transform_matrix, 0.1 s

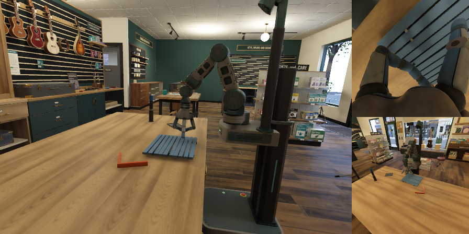R 398 122 53, 1 11 -99, 100 9 2, 0, tips 0 -6 127, 115 0 145, 0 7 127, -119 0 143. Base. Camera 289 1224 398, 14 -97 -21, -99 -15 4
matrix: -0.089 0.996 0.007 0.398 0.990 0.087 0.114 0.122 0.113 0.017 -0.993 0.053; gripper: 0.000; thumb: 0.000 -0.006 0.127; index: 0.115 0.000 0.145; middle: 0.000 0.007 0.127; ring: -0.119 0.000 0.143
base: 0.000 0.000 0.000

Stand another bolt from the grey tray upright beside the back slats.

matrix: 0.008 1.000 0.004 0.387 0.992 -0.009 0.126 0.149 0.126 0.002 -0.992 0.038; thumb: 0.000 -0.006 0.126; middle: 0.000 0.006 0.126
